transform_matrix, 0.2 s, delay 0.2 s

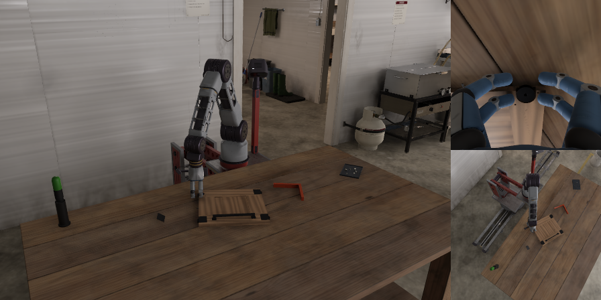R 608 -375 12, 0 0 -100, -90 44 1, 35, tips 18 -26 131, 18 26 131, -18 26 131, -18 -26 130. Base. Camera 2023 -1037 881, -80 46 -38, 50 87 0
matrix: -0.444 -0.896 -0.004 0.608 -0.896 0.444 0.004 -0.375 -0.002 0.005 -1.000 0.012; gripper: 0.035; thumb: 0.018 -0.026 0.131; index: 0.018 0.026 0.131; middle: -0.018 0.026 0.131; ring: -0.018 -0.026 0.130
base: 0.000 0.000 0.000

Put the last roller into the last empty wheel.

matrix: -0.444 -0.896 -0.004 0.608 -0.896 0.444 0.004 -0.376 -0.002 0.005 -1.000 0.021; gripper: 0.038; thumb: 0.018 -0.028 0.131; index: 0.018 0.028 0.131; middle: -0.018 0.028 0.131; ring: -0.018 -0.028 0.130
